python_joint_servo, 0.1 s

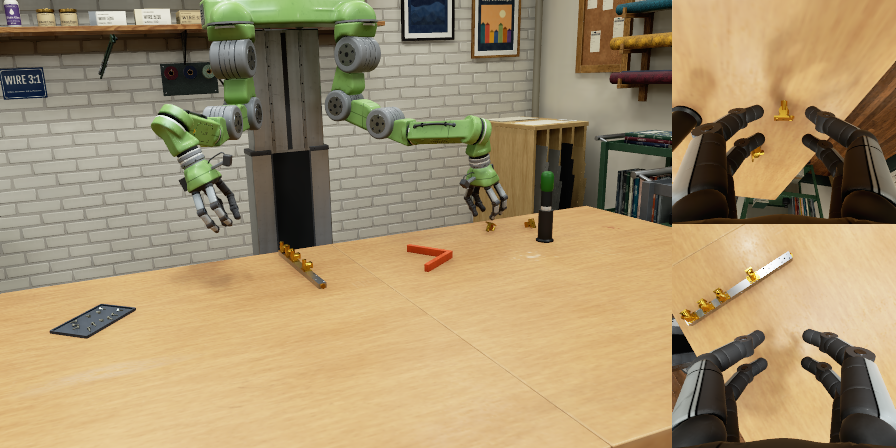R joints 32 -14 88 27 69 -125 47, 507 -335 919, 21 36 -91, 87 -50 0, 41, tips 19 -29 146, 18 29 146, -18 28 147, -18 -29 147. L joints 29 -21 80 34 21 -109 22, 420 457 825, -7 23 -97, -96 -28 0, 46, tips 19 31 147, 18 -31 147, -18 -31 146, -18 31 146. Torso joints 715. Base. Camera 1859 -553 1242, -91 33 -25, 35 93 -5
right.servo_j([0.550, -0.251, 1.539, 0.472, 1.211, -2.184, 0.820])
right.gripper.move(0.041)
right.move_thumb(0.019, -0.029, 0.146)
right.move_index(0.018, 0.029, 0.146)
right.move_middle(-0.018, 0.028, 0.147)
right.move_ring(-0.018, -0.029, 0.147)
left.servo_j([0.512, -0.368, 1.396, 0.598, 0.375, -1.909, 0.385])
left.gripper.move(0.046)
left.move_thumb(0.019, 0.031, 0.147)
left.move_index(0.018, -0.031, 0.147)
left.move_middle(-0.018, -0.031, 0.146)
left.move_ring(-0.018, 0.031, 0.146)
torso.move(0.715)
base.move(0.000, 0.000, 0.000)

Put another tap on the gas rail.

right.gripper.move(0.042)
right.move_middle(-0.018, 0.029, 0.147)
right.move_ring(-0.018, -0.029, 0.146)
left.servo_j([0.513, -0.366, 1.390, 0.597, 0.371, -1.902, 0.383])
left.gripper.move(0.047)
left.move_thumb(0.019, 0.032, 0.147)
left.move_index(0.018, -0.032, 0.147)
left.move_middle(-0.018, -0.030, 0.146)
